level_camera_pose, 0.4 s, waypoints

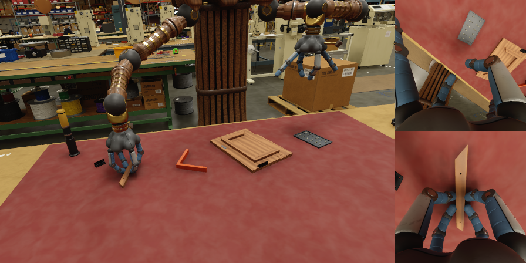R -319 572 842, 0 100 0, 68 0 -73, 31, tips 0 -26 178, 25 2 177, 2 25 177, -25 -2 178. L 498 294 1132, 0 100 0, 18 0 -98, 40, tips 0 30 179, 146 0 158, 0 -30 179, -146 0 157. Base. Camera 589, -2 44 90, 100 5 0
R420643460500600500568500427031t500500500i500500500m500500500r500500500 L624573533500600500518500402040t500500500i500500500m500500500r500500500 B500500500

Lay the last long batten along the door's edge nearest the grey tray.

R420642460500600500568500427016t500504498i494494497m496495498r506504497 Lt500499500r499500499
